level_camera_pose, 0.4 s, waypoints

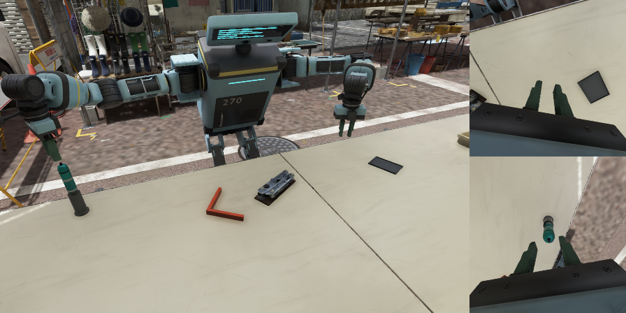R -571 408 704, 0 100 0, -74 0 67, 44. L 451 521 1011, 0 100 -1, 99 0 -12, 24. Base. Camera 1413, -2 52 85, 100 3 0
R357602426500600500426500567044 L613630503500600499599500488024 B500500500

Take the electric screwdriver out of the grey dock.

R358603427500600500426500567047
